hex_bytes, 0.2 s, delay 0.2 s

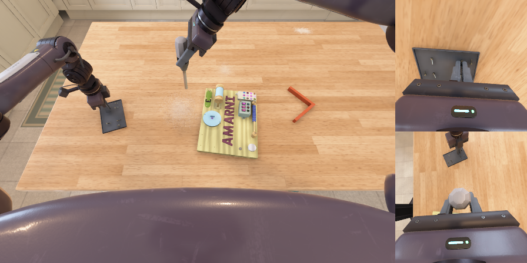R -49 368 443, -57 82 0, 0 0 100, 34. L -385 624 438, 0 100 0, -32 0 95, 4. Base. Head 0 62. Camera 640, 0 89 46, 100 0 0

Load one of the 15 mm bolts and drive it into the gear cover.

800800800800800800FFF815804800800800800EFE800800800800800
